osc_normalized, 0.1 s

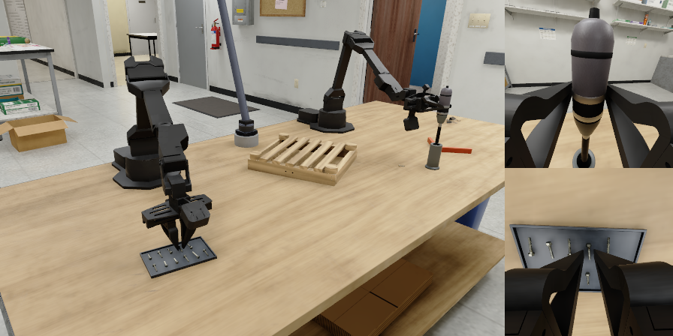R 515 -607 19, -1 1 -100, 9 100 1, 12. L 625 341 217, 98 -21 -1, -21 -98 0, 35. Camera 1199 -961 512, -71 59 -37, 64 77 0

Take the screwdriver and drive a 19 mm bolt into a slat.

[-0.001, 0.004, -0.013, 0.006, 0.004, 0.007, 0.64, 0.000, 0.001, -0.051, 0.000, 0.000, 0.000, 0.24]
